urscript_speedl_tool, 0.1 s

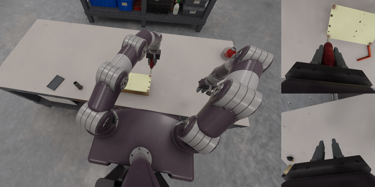R 441 774 358, -1 100 -1, -99 -1 16, 27. L 87 719 565, 0 100 -2, -99 0 16, 34. Base. Camera 988, 0 92 40, 100 0 0

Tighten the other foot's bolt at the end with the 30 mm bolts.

speedl(in_tool([0.000, 0.000, 0.000, 0.00, 0.00, 0.00]), a=5) # right
rq_move(183) # right
speedl(in_tool([0.000, 0.000, 0.000, 0.00, 0.00, 0.00]), a=5) # left
rq_move(191) # left
set_base([0.000, 0.000, 0.00])
